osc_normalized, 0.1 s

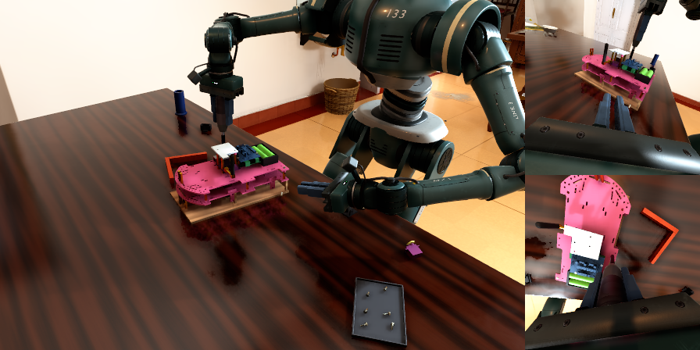R 468 -198 192, 1 1 -100, 34 -94 0, 31. L 434 96 101, 33 -92 -22, -94 -34 0, 9. Base. Camera 1031 685 634, -53 -67 -51, -78 62 0

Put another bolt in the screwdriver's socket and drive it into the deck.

[0.000, 0.000, 0.000, 0.000, 0.000, 0.000, 1.00, 0.000, 0.000, 0.000, 0.000, 0.000, 0.000, 0.82, 0.000, 0.000, 0.000]
